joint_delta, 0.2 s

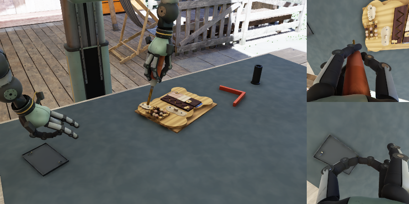R joints 57 49 -75 59 -73 12 34, 527 -351 88, -9 40 -91, 49 82 31, 0, tips 0 -8 128, 23 78 145, 0 6 130, -23 78 145. L joints 90 24 -105 93 -63 2 69, 538 46 217, 2 -20 -98, 0 98 -20, 27, tips 0 15 144, 23 0 146, 0 -30 147, -23 -1 146. Torso joints 855. Base. Camera 1332 -454 644, -74 45 -50, 52 85 0

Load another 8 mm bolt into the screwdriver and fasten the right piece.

R464501548466500540616500t500504498i500500500m500495497r500500500 L471469519481543493508485t500483492i500500500m500528491r500501500 T508 B500500500
